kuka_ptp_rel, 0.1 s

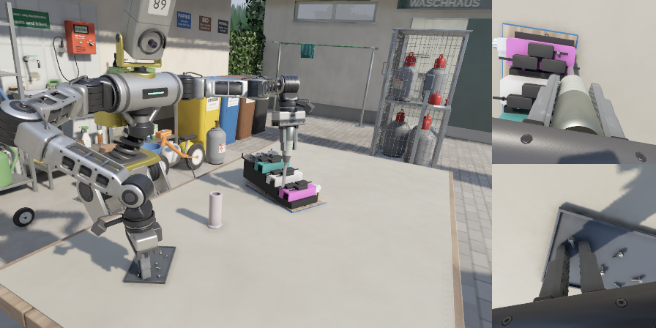R joints 84 65 -109 89 -91 63 143, 441 -377 16, 2 5 -100, -88 47 0, 13. L joints 91 39 -80 83 -93 91 16, 541 189 222, 15 -9 -98, -47 -88 0, 34. Torso joints 373. Base. Camera 963 -850 526, -46 83 -32, 86 51 7

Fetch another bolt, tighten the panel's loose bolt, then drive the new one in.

L: GRIP(23.7)
